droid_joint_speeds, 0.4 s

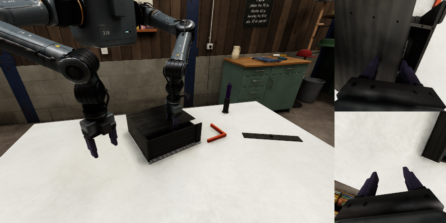R joints 79 64 -104 104 -68 -10 128, 411 -371 209, -1 1 -100, -1 100 1, 68. L joints 76 -1 -115 68 -68 2 49, 431 1 136, -13 7 -99, 91 -38 -15, 58. Torso joints 566. Base. Camera 866 -586 581, -55 69 -46, 79 61 -2

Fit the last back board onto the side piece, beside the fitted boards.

[0.00, 0.00, 0.00, 0.00, 0.00, 0.00, 0.00, 0.28, 0.05, 0.03, 0.04, 0.07, -0.05, 0.00, 0.03, 0.27, 0.000, 0.000, 0.000, 0.000]
